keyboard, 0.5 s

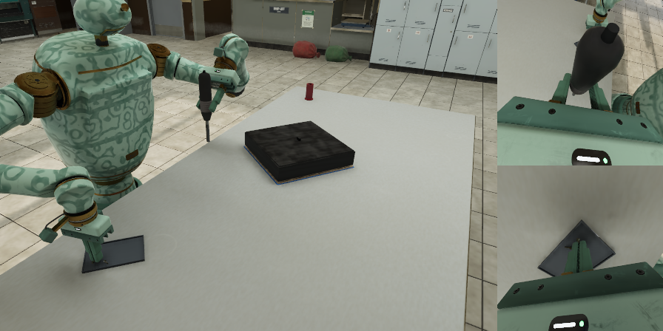R -381 624 631, 2 100 0, -96 2 29, 2. L -125 354 965, -38 65 -66, -87 0 50, 35. Base. Camera 1407, 0 50 87, 100 0 0

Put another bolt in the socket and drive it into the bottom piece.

R> d37 r40 w55 k3 q16 l17 x2 L> f1 x9
